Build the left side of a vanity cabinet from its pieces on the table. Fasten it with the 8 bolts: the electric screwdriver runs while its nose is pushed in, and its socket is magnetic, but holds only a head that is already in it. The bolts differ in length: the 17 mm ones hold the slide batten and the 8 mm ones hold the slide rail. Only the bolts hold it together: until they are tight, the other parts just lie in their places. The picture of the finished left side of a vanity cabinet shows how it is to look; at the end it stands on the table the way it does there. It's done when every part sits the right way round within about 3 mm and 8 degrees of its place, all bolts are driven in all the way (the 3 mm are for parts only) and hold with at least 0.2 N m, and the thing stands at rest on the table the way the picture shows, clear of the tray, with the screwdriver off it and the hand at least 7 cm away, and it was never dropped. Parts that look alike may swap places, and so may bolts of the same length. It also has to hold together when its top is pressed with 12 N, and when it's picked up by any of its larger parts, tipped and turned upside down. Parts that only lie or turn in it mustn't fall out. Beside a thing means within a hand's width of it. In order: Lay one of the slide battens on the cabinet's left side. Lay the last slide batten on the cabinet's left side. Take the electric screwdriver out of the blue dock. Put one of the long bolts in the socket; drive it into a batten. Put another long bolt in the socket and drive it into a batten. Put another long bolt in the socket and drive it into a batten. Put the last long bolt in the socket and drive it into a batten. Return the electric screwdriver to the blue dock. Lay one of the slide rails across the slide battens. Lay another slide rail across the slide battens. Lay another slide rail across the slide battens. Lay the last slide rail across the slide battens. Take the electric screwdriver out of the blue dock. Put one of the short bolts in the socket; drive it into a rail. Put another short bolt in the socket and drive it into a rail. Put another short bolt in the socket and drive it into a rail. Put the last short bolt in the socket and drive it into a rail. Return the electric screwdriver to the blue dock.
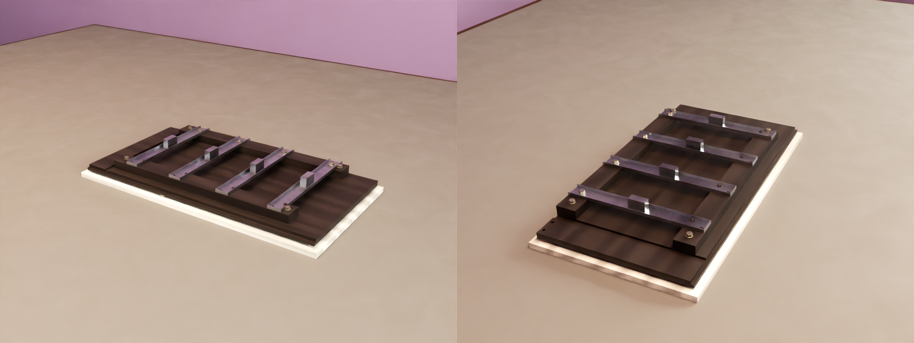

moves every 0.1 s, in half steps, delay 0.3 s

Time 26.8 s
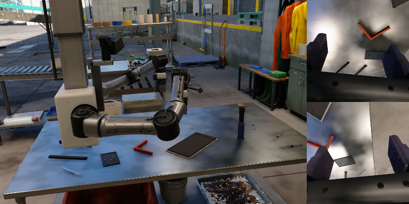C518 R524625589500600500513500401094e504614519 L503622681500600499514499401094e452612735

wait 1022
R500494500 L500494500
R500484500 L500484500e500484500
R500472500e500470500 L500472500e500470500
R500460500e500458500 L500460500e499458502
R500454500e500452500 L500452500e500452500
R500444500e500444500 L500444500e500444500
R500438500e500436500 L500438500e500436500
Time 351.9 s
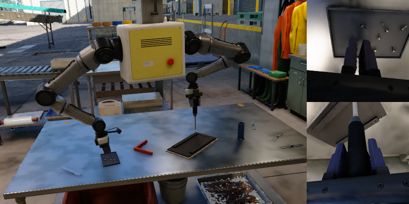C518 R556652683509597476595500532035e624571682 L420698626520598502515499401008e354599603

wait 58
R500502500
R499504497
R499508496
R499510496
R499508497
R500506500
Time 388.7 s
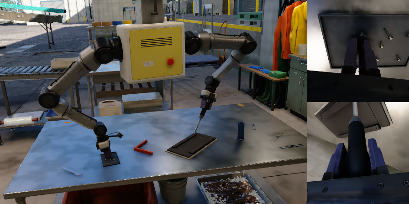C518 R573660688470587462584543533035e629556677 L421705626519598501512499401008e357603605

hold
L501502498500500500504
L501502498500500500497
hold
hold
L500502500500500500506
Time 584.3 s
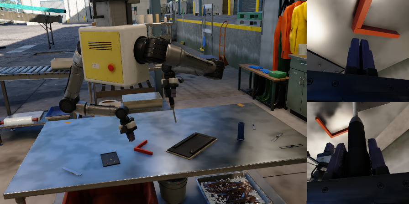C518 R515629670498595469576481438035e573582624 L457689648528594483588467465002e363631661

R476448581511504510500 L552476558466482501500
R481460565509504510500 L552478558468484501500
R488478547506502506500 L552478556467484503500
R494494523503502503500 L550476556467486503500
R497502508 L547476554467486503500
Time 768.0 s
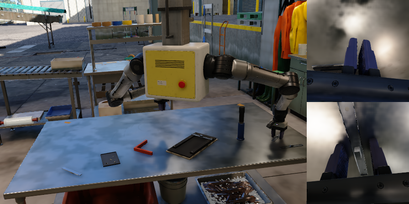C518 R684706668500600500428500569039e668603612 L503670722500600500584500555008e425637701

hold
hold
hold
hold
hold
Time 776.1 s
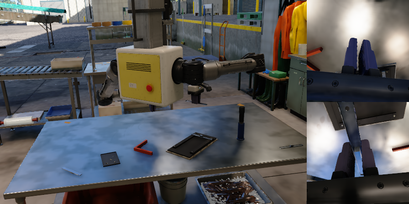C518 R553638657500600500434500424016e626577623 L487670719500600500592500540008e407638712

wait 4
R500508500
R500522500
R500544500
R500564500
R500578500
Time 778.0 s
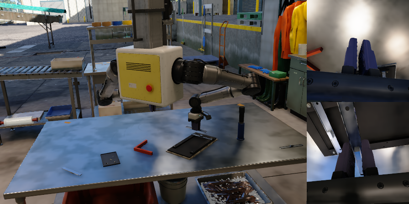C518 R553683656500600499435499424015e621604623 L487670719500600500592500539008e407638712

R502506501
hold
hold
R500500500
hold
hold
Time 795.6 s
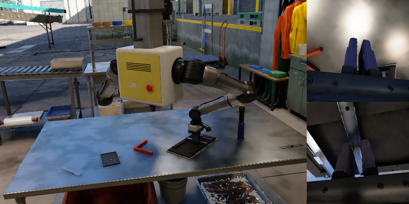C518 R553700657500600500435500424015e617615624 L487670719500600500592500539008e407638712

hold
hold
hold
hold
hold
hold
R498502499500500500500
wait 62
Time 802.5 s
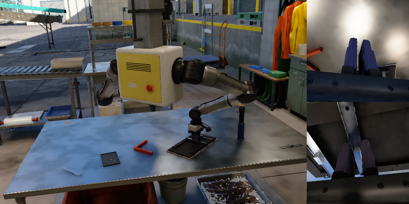C518 R553700657500600499435499424015e617615624 L487670719500600500592500539008e407638712

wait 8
R500502500500500500521
hold
hold
hold
hold
hold
hold
R500496500
R500490500
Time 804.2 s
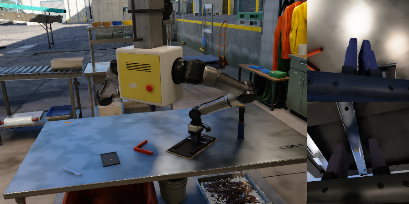C518 R553701657500600499435499424036e617615624 L487670719500600500592500539008e407638712

R500478500
R500468500
R499456502
R500452500
R500460500
R500472500
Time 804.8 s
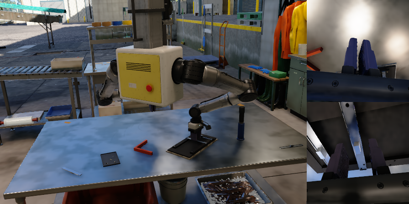C518 R553696657500600499435499424036e618612624 L487670719500600500592500539008e407638712

R500486500
hold
hold
hold
hold
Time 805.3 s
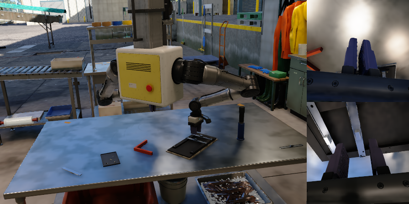C518 R553687657500600500435499424036e620607624 L487670719500600500592500539008e407638712

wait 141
R503498499500502500520
R515490495500506500500
R529480489500514500500
R551468482500522500500
R566460474500530500500
R572458470500534500500
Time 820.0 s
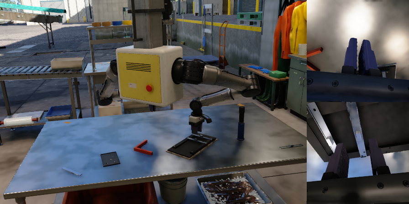C518 R555685656499600499432499427037e621606623 L487670719500600500592500540008e407638712

R570456469498534499500
R568456471498536499500
R567458473500536500500
R566460474500536500500
R564462474500536500500
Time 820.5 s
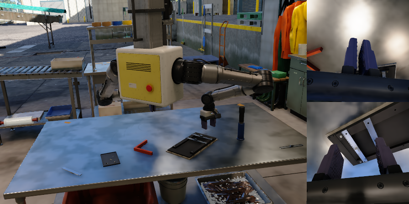C518 R573674649499600499414499450056e630596604 L487670719500600500592500539008e407638712

R560464474501534498500
R557466476499534497500
R556466479498536499500
R555468481500536500500
R552470480500534500500
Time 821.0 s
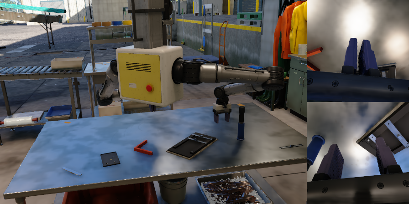C518 R590663641500600500402500482056e634587581 L487670719500600500592500539008e407638712

R549470481500536500500
R546470482500536500500
R545472482498536499500
R544474484498534499500
R541476485500534500500
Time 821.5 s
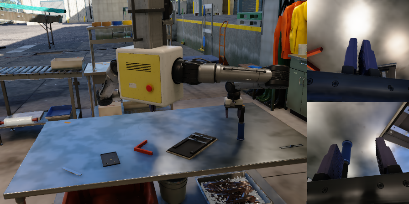C518 R604655636499600500401499516056e632582565 L487670719500600500592500539008e407638712

R537476485501536498500
R534478487501536498500
R532480488500536500500
R532482488500536500500
R530482487500534500500
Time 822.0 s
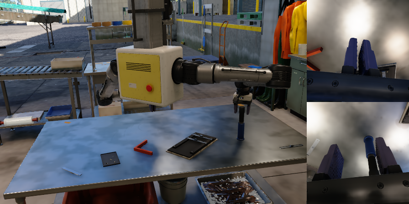C518 R615648632500600500412500548056e630579555 L487670719500600500592500539008e407638712

R527484488500534500500
R525484490498536499500
R522486491498536499500
R521488495500534500500
R519488494500534500500
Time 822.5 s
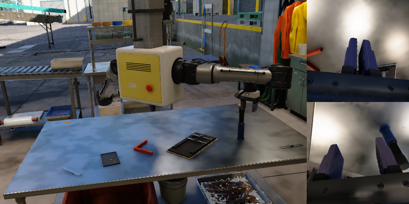C518 R624643628500600500433499574056e627578549 L487670719500600500592500539008e407638712

R515490495500536500500
R513492494500536500500
R510494495500534500500
R508496496501530498500
R504498499501522498500
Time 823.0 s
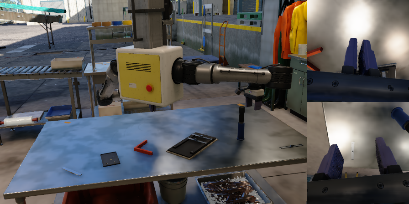C518 R629639627499600500462500592056e626577547 L487670719500600500592500539008e407638712

R503498499500512500500
R502500501500506500500
hold
R500500500
hold
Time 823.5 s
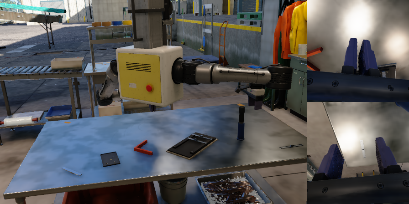C518 R630638626500600501482499598056e626577545 L487670719500600500592500539008e407638712

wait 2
B501499500
B505495500
B513487500
B522478500
B530469500
B537462499
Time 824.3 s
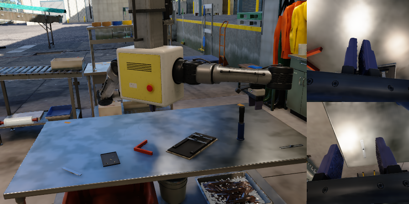C518 R632639626500600501483499598056e627577546 L488670719500600500592500539008e408638713

B541458499
B543456500
B544456500
B542458499
B537463499
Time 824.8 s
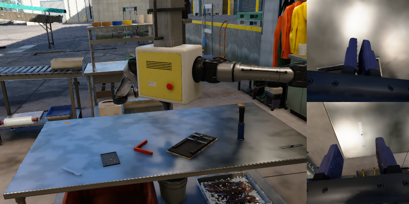C518 R659638630500600501483499599056e651577548 L516670723500600500592500539008e432638716

B530469500
B523476500
B515485500
hold
hold
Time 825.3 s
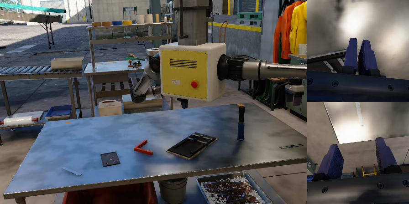C518 R688638633500600501483499599056e681577552 L545670727500600500592500539008e462638720

hold
hold
hold
hold
hold
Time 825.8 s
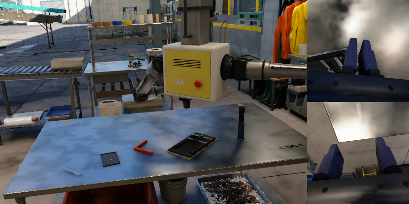C518 R690639634500600501483499599056e686577553 L547670727500600500592500539008e467638721

hold
hold
hold
hold
hold
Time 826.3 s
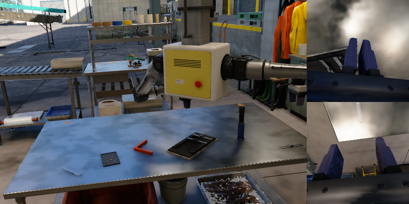C518 R691638634500600501483499599056e686577553 L548670727500600500592500539008e467638721

hold
R500510500
R499524502
R499548502
R500570500
R501586498
R500592500
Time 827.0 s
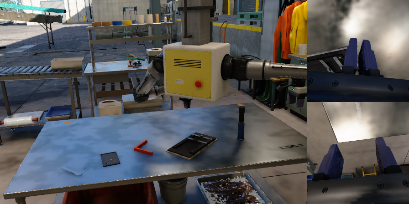C518 R691642634500600501483499599056e686578554 L548670727500600500592500539008e467638721

R499594502
R500594500
R500594500e511524536
R500594500
R501590503500498500500
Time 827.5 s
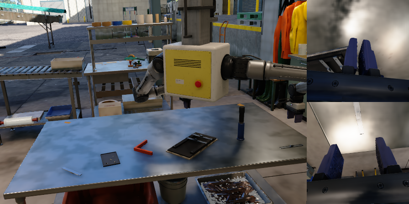C518 R691667634500600500483500599056e689583560 L548670727500600500592500539008e467638721

R498588499
R500570500
R500546500
R502522501
hold
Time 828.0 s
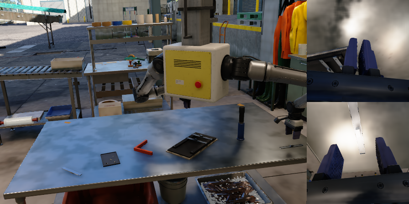C518 R691692634500600500482500598056e691592570 L548670728500600500592500539008e467639721

R500500500
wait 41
R500502500500500500482
R500510500
R500522500
R500534500
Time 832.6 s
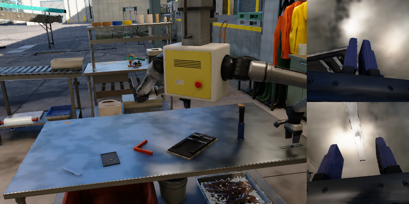C518 R691696634500600500482500598056e691595573 L548670727500600500592500539008e467639721

R500540500
R502534501500502500500
R500524500
R500514500500500500500
hold
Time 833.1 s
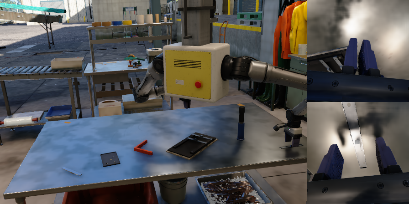C518 R691703634500600500482500598056e691599576 L548670727500600500592500539008e467639721

R500502500
R500500500500500500462
hold
hold
hold
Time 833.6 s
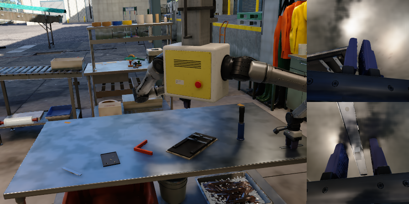C518 R691706634500600500482500598038e690601578 L548670727500600500592500539008e467639721

hold
hold
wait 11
R500492500
R500482500
R500466500
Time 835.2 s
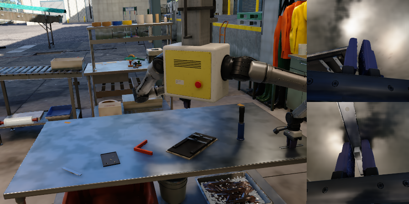C518 R691706634500600500482500598016e690601578 L548670727500600500592500539008e467639721

R500454500500502500500
R497450503500508500500
R492454506499516502500
R485460512500524500500e502480494
R480464514500532500500
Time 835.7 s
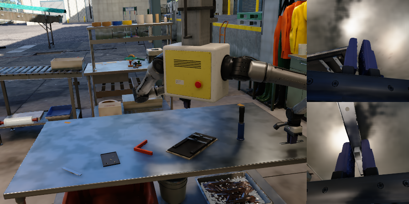C518 R691698634500600500484500599016e691597575 L548670727500600500592500539008e467639721

R478466515500536500500
R478468514499536502500
R480468514500536500500
R480468514500536500500
R480468516500536500500
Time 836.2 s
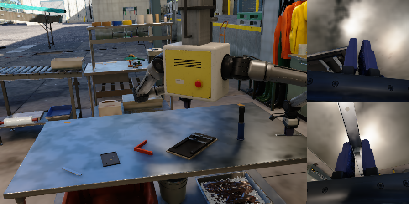C518 R687688638500600501511500599016e691593572 L548670727500600500592500539008e467638721

R480470514500536500500
R480470514500536500500
R483472513499536502500
R483472513499536502500
R483472513500538500500
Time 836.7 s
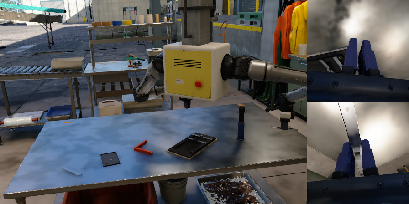C518 R681679642500600501544499590016e691592571 L548670727500600500592500539008e467638721

R481472512500536500500
R483474513500536500500
R483474513498536499500e504492512
R483474513500536500500
R483474513500536500500
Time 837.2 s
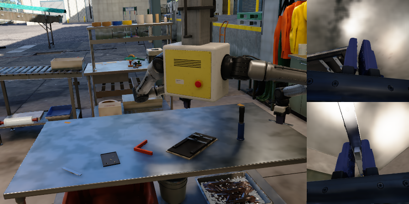C518 R676671645500600501572499569016e691591572 L548670727500600500592500539008e467638721

R483476511499538502500
R483476511500536500500
R486476510500536500500
R486478510500536500500
R486478510500536500500
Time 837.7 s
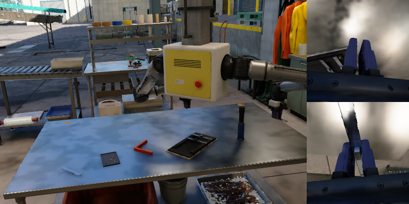C518 R672664648500600500592500539016e692589574 L548670727500600500592500539008e467638721

R486480510500536500500
R488480511500536500500
R488480509499536502500
R488480509500536500500
R488480509500536500500e502492511
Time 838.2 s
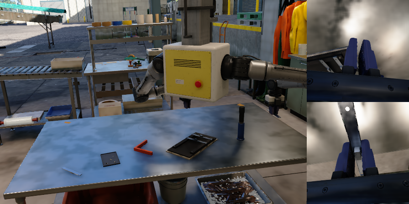C518 R668658651500600501600500506016e692589576 L548670727500600500592500539008e467638721

R487482508500536500500
R487482508500536500500
R488484509500536500500
R491484507500536500500
R491484507500536500500
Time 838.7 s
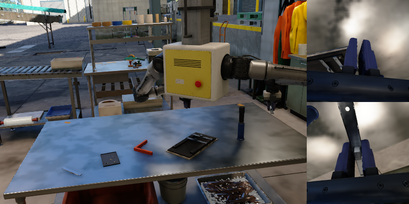C518 R665653653500600501596500471016e693588579 L548670727500600500592500539008e467638721

R489484507500536500500
R489486507500536500500
R491486507500538500500
R492486506499538502500
R492486506500536500500
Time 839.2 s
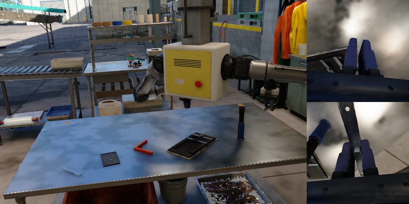C518 R662648655501600500580500440016e693588581 L548670727500600500592500539008e467638721

R492488506500536500500e503492510
R492490506500536500500
R494488506500536500500
R494488504500536500500
R494490504500536500500
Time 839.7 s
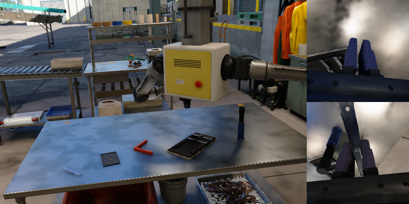C518 R659645657500600500554500416016e694588583 L548670727500600500592500539008e467638721

R494490504500536500500
R494492504500536500500
R495492502500536500500
R495492502500536500500
R497494503500536500500
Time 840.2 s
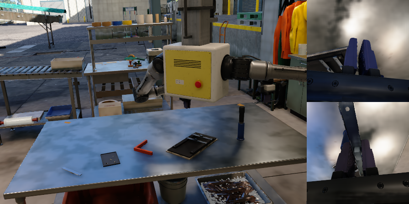C518 R657642658501600500522500402016e694588585 L548670727500600500592500539008e467639721

R497494503500536500500
R497494503500536500500
R497496503500536500500
R497498501500536500500e501496504
R497496501500538500500
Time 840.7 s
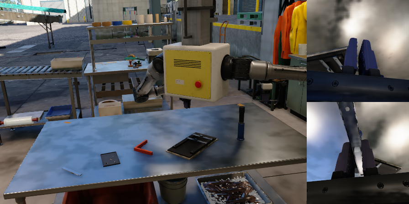C518 R656640658501600500487500401016e694588586 L548670727500600500592500539008e467639721

R499496502500538500500
R499498502500536500500
R497498501500534500500
R498498499500532500500
R500500500500524500500
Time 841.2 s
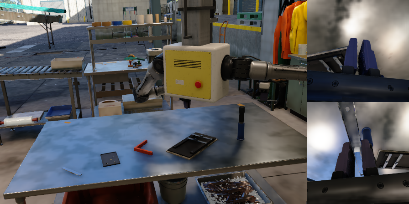C518 R655639659500600500454500411016e694588587 L548670727500600500592500539008e467639721

R500500500500516500500
R500500500500508500500
hold
hold
hold
